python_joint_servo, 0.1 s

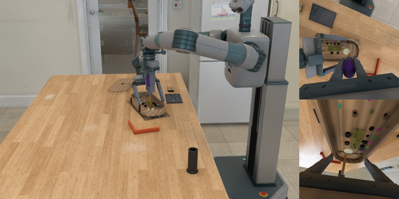R joints 87 23 -100 90 -54 50 120, 575 88 828, -24 67 -70, -94 -34 0, 128. L joints 112 29 -110 103 -71 77 -81, 581 119 913, -3 -1 -100, -50 87 0, 34. Torso joints 588. Base. Camera 646 1947 1562, -3 -93 -36, -100 4 -1
right.servo_j([1.520, 0.403, -1.739, 1.572, -0.937, 0.866, 2.086])
right.gripper.move(0.128)
left.servo_j([1.958, 0.504, -1.924, 1.804, -1.246, 1.342, -1.420])
left.gripper.move(0.034)
torso.move(0.588)
base.move(0.000, 0.000, 0.000)

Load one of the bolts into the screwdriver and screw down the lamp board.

right.servo_j([1.522, 0.401, -1.746, 1.572, -0.937, 0.862, 2.085])
left.servo_j([1.955, 0.499, -1.923, 1.794, -1.243, 1.342, -1.426])
left.gripper.move(0.024)
